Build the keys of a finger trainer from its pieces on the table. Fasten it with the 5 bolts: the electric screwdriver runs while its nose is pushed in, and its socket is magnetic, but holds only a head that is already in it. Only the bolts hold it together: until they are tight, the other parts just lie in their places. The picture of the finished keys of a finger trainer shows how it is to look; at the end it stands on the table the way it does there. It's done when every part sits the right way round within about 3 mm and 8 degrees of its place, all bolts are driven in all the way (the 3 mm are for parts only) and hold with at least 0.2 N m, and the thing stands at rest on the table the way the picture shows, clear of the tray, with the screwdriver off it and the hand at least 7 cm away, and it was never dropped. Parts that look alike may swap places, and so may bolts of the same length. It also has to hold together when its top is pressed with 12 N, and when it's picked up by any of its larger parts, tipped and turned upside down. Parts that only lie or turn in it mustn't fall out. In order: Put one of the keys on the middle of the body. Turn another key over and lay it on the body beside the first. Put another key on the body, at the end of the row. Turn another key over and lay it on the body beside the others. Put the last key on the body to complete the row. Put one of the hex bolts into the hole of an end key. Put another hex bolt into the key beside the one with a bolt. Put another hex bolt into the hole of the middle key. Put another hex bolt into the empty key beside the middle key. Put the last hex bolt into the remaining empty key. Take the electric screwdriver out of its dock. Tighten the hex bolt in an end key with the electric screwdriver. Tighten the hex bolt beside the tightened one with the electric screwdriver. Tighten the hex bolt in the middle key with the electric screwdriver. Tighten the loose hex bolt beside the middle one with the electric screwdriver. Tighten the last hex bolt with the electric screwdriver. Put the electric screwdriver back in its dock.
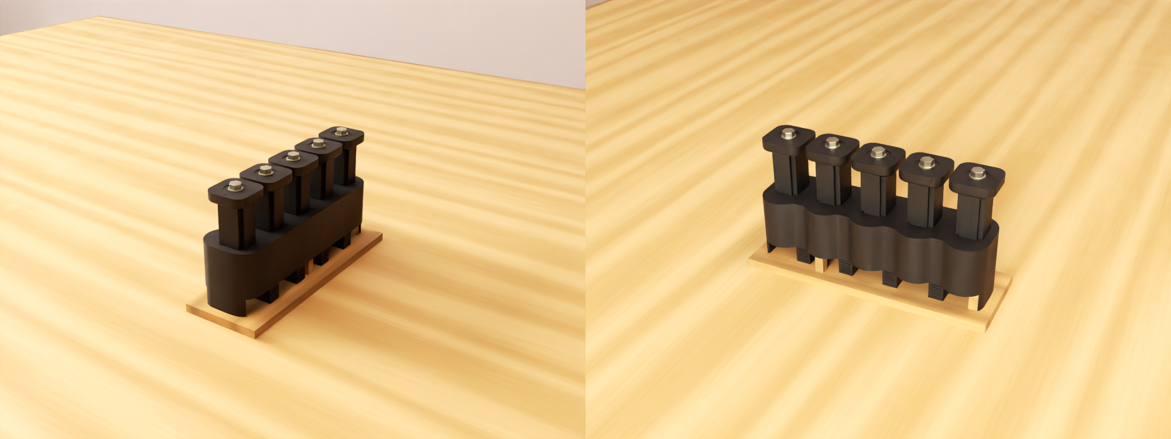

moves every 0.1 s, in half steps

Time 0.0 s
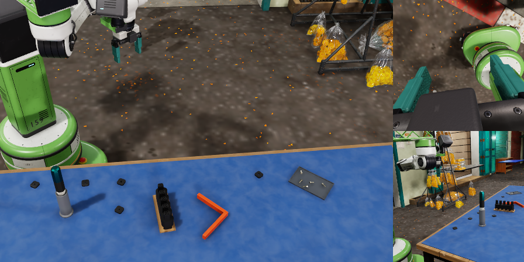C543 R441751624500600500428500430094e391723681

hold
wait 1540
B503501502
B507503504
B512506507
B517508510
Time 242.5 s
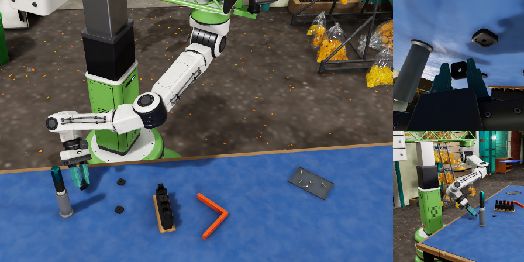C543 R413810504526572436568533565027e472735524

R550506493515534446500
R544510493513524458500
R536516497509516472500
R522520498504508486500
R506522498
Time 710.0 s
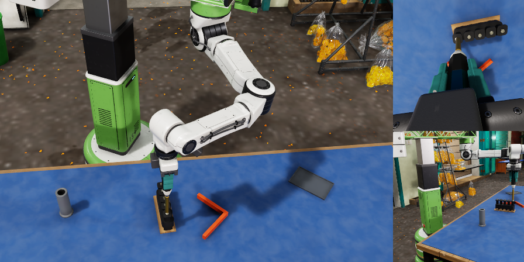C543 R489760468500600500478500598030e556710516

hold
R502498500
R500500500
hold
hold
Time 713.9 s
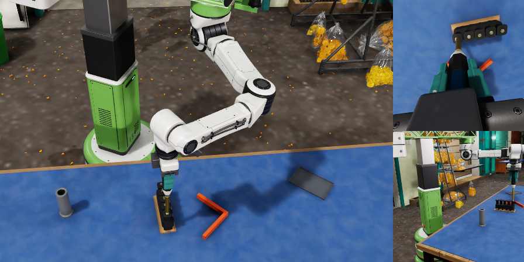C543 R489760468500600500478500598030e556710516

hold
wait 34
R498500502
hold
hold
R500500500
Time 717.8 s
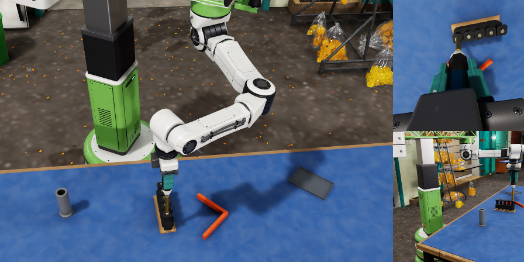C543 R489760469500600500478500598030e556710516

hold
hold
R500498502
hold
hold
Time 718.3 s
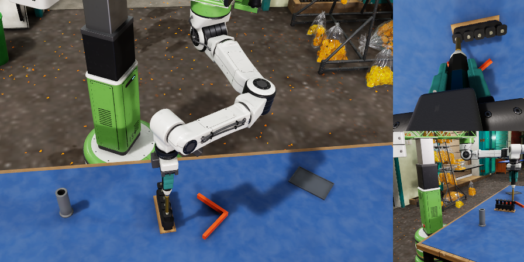C543 R489760469500600500478500598030e556710516

hold
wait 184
R500496500
R500494500
R500490496
R502490488
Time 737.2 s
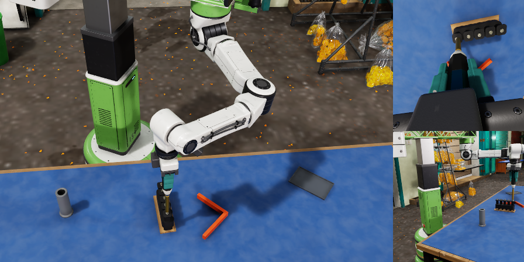C543 R489760469500600500478500598030e556710516

R504494484
R504498484
R504498486
R502498492
hold
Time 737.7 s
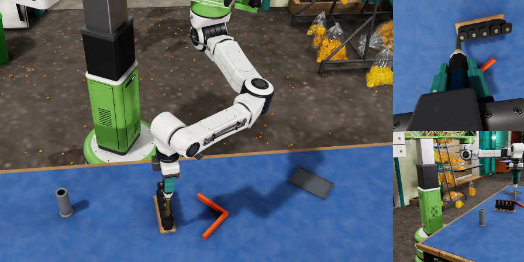C543 R490759465500600500478500598030e554709515

hold
R500498500
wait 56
R498500500
R498504500
R498506500
R500504500
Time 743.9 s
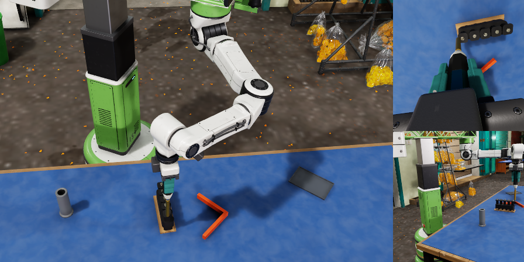C543 R489760465500600500478500598030e554710515

R500502502
hold
R500498504
hold
R500498504
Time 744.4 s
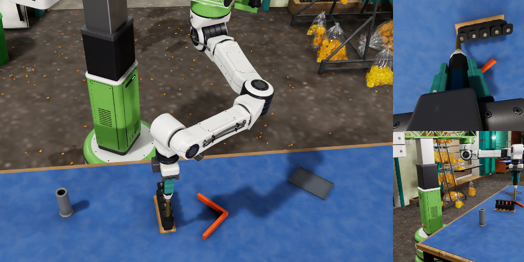C543 R489761465500600500478500598030e554711515

hold
R500498504
R500496504
R498496504e502492500
hold
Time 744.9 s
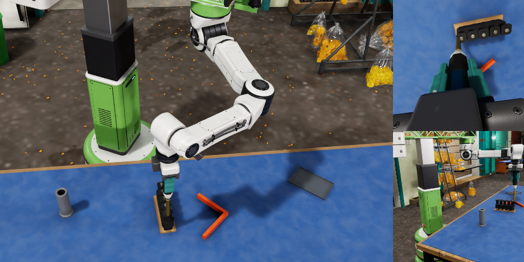C543 R489761466500600500478500598030e555710515

R500496502
R500496502
R498498502
hold
R498496500
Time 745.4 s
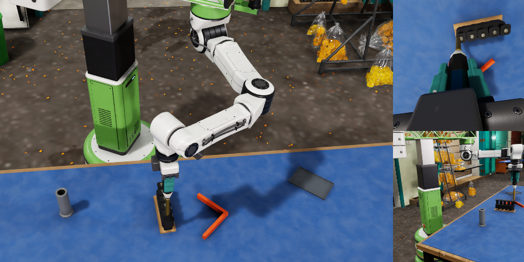C543 R489761466500600500478500598030e555710515

hold
R500496496
R500494494
R500490494
R502488498
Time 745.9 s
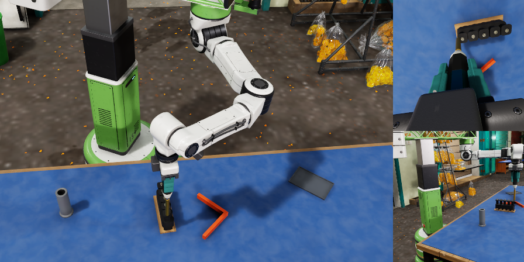C543 R489760465500600500478500598030e554709515

hold
R500496500
hold
R500498500
hold
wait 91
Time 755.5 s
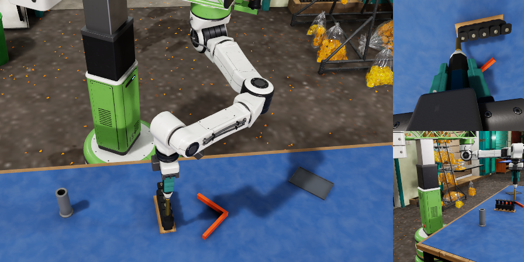C543 R489759465500600500478500598030e554709515

R498496504
R498496510
R498496512
R498498512
R496498512
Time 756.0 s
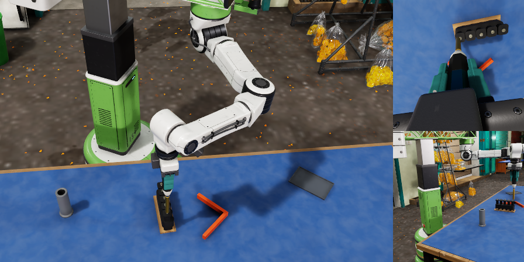C543 R489759467500600500478500598030e555709516

R498498510
R498500506
hold
R500500500
R500500500
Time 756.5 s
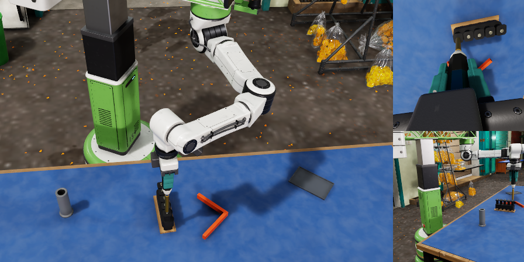C543 R489759468500600500478500598030e556710516

R500502500
hold
R500500502
R500500502
hold
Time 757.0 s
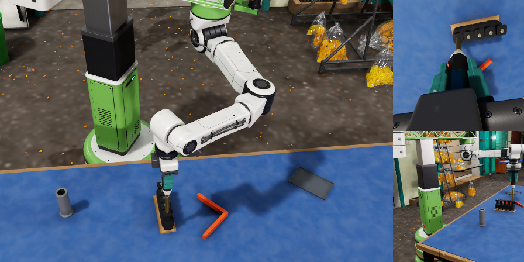C543 R489760469500600500478500598030e556710516

hold
hold
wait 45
R498498500
R498498498
hold
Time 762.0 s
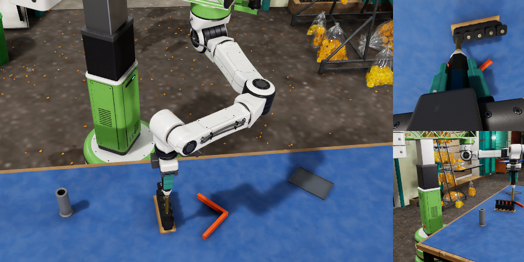C543 R489760469500600500478500598030e555710516

R500498498
R502500500
hold
R500500502
hold
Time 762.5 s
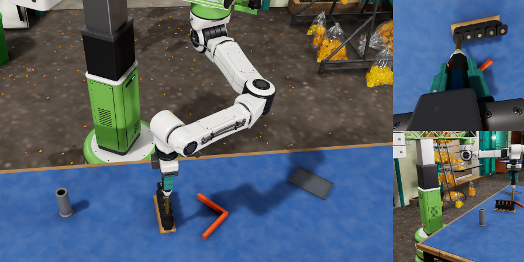C543 R489761468500600500478500598030e556711516

R498500500
hold
R500504500
hold
R500504500
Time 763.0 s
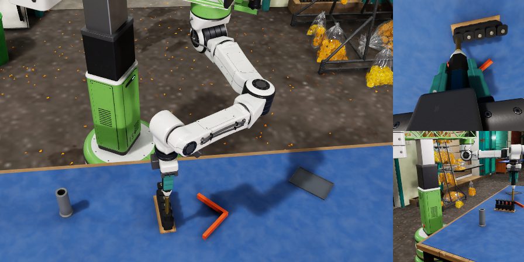C543 R489761468500600500478500598030e555711516

R500504500
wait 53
R500506500
R500510500
R500512500
hold
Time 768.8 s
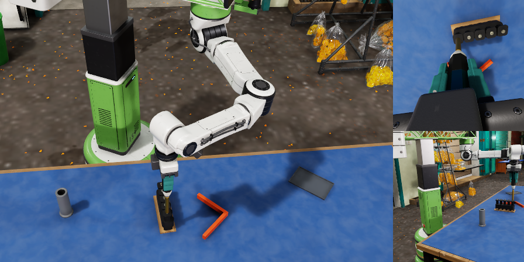C543 R489762468500600500478500598030e555711516

hold
R500508500
hold
R500510500
hold
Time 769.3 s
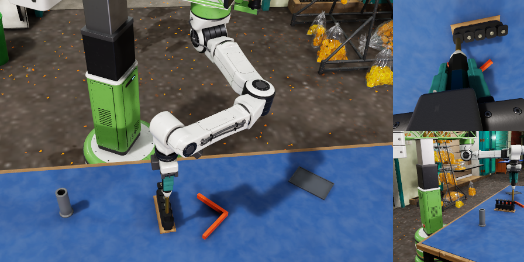C543 R489762468500600500478500598030e555711516

R500510500
R500512500
hold
R500512500
hold
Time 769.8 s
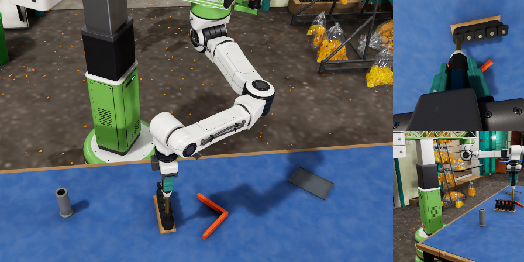C543 R489762468500600500478500598030e555711516

R502514500
R502514500
R502516500
hold
R500516502
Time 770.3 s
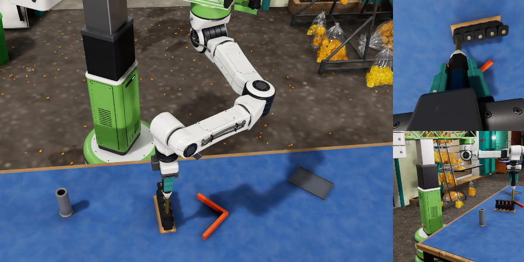C543 R489763468500600500478500598030e556712516

R500518502
hold
R500518500
hold
hold
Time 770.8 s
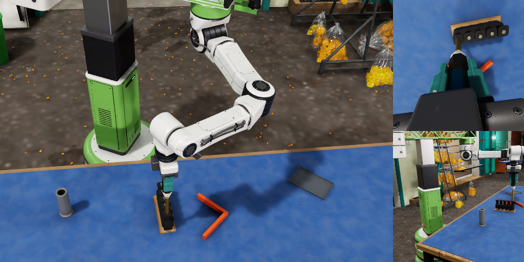C543 R489763469500600500478500598030e556712516

hold
hold
hold
hold
hold
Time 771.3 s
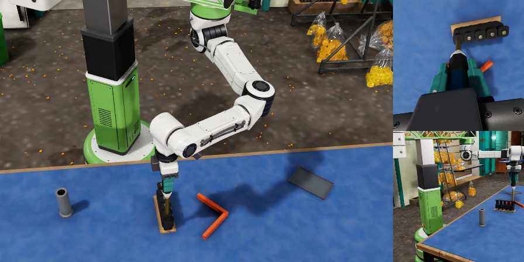C543 R489763468500600500477500597030e556712516

hold
hold
hold
hold
hold
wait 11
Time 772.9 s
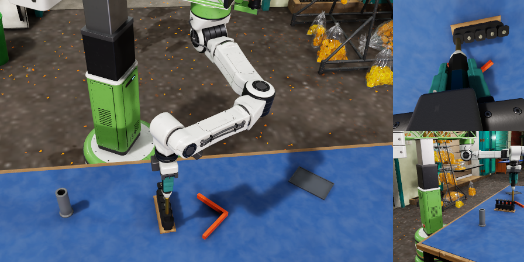C543 R489763469500600500478500598030e556712516

hold
hold
hold
hold
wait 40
R500514502498500500500
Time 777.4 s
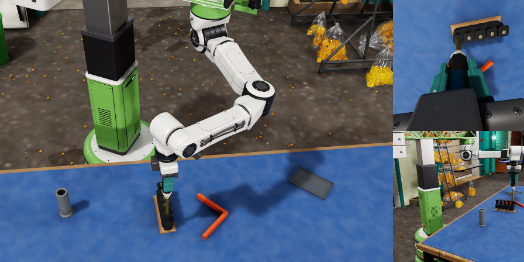C543 R489763469500600500478500598030e556712516

R498510512490500498500
R494506522482500496500
R493506532472500493500e524486511
R491508538466500493500
R491512540464500493500
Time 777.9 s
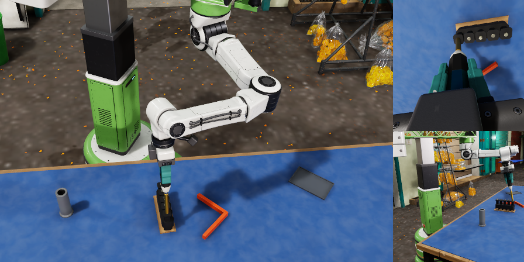C543 R487763476505597478478522595030e560709518

R489514540462500493500e510486506
R489512538466500493500
R491512532470500495500
R494508522478500496500
R496506516486500498500
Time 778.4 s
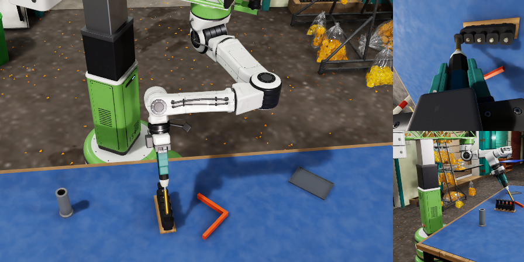C543 R485766484511589455480546586030e561706518

R498500510
R498490506
R500480500506502502500
R502472492512502502500
R504470484520500504500
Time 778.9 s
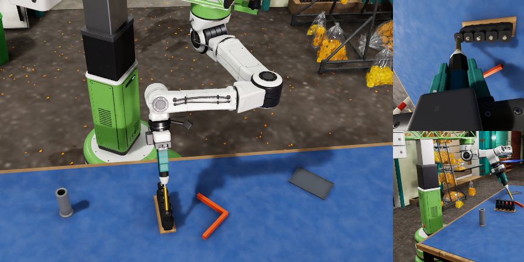C543 R485762485509591459480543588030e561705519

R504472482528500505500
R505478476534500507500
R505482474538500509500e494506496
R505488474536500509500
R505496476532500507500
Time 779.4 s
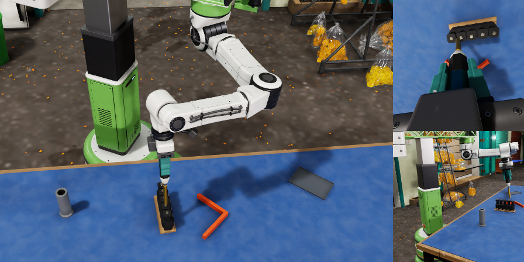C543 R486757478502599490478511597029e560706518

R504504482524500505500
R502504488514500504500
R500504494506500502500
R500502498
R500500500
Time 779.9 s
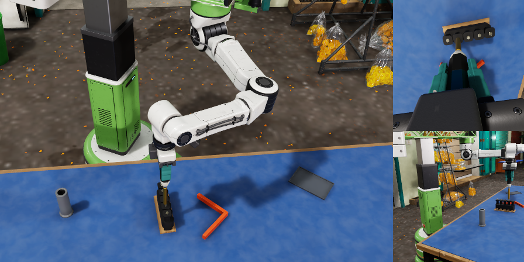C543 R487759476500600500478500598030e558709517

hold
hold
hold
R500498500
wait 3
R500498500502500500500
hold
hold
